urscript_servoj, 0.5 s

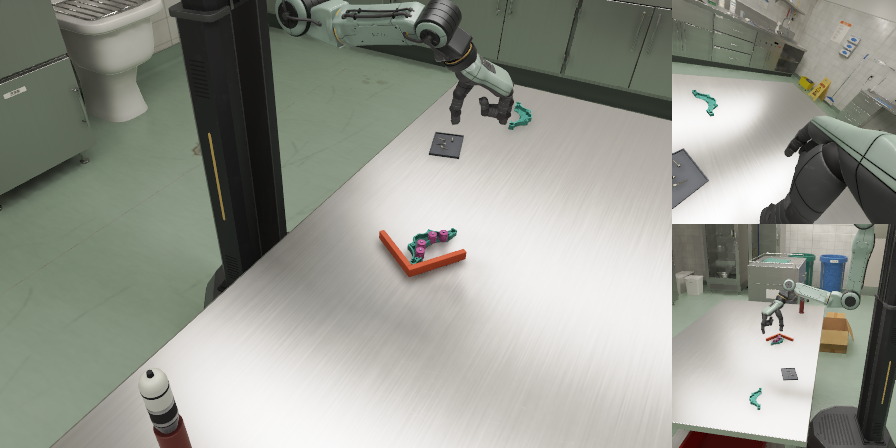R joints 15 -3 106 28 -78 -35, 517 6 946, -7 13 -99, 92 40 -1, 57, tips 19 4 148, 20 108 150, 7 53 90, -13 48 80. Torso joints 824. Base. Camera 694 -1130 1542, -33 71 -63, 91 41 -1
servoj([0.2557, -0.0493, 1.8500, 0.4884, -1.3640, -0.6098])
rq_move(129)
set_thumb([0.019, 0.004, 0.148])
set_index([0.020, 0.108, 0.150])
set_middle([0.007, 0.053, 0.090])
set_ring([-0.013, 0.048, 0.080])
set_torso([0.824])
set_base([0.000, 0.000, 0.0000])

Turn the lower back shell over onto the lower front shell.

servoj([0.0582, 0.1069, 1.8257, 0.5813, -1.5791, -0.6067])
rq_move(130)
set_ring([-0.013, 0.049, 0.079])
set_base([0.000, 0.000, -0.0003])
